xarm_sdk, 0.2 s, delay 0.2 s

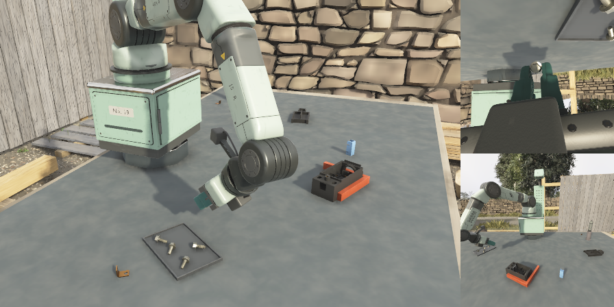R 312 -290 69, -69 32 -65, -33 -94 -11, 14. Camera 638 -919 476, -36 84 -40, 92 39 -1
arm.set_servo_cartesian([312.0, -289.7, 68.6, -170.1, 48.8, -12.2])
arm.set_gripper_position(123)

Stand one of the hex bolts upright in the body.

arm.set_servo_cartesian([356.6, -228.3, 89.8, -164.2, 31.0, -2.6])
arm.set_gripper_position(79)
